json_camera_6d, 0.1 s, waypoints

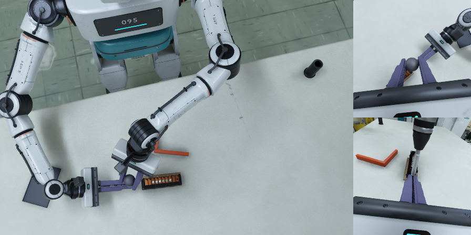R -168 241 1205, 89 3 46, 11 95 -28, 3. L -149 202 1054, -25 63 74, -90 -44 7, 35. Base. Camera 1278, 1 -28 -96
{"right": {"position": [-0.168, 0.241, 1.205], "rotation": [0.451, -0.298, -0.842, 0.113, 0.954, -0.277], "gripper": 0.003}, "left": {"position": [-0.149, 0.202, 1.054], "rotation": [-0.369, 0.643, -0.672, -0.895, -0.440, 0.070], "gripper": 0.035}, "base": [0.000, 0.000, 0.000]}

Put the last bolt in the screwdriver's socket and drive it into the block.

{"right": {"position": [-0.166, 0.240, 1.202], "rotation": [0.443, -0.299, -0.845, 0.114, 0.954, -0.278], "gripper": 0.000}, "left": {"position": [-0.149, 0.203, 1.057], "rotation": [-0.369, 0.641, -0.673, -0.895, -0.441, 0.071], "gripper": 0.026}, "base": [0.000, 0.000, 0.000]}
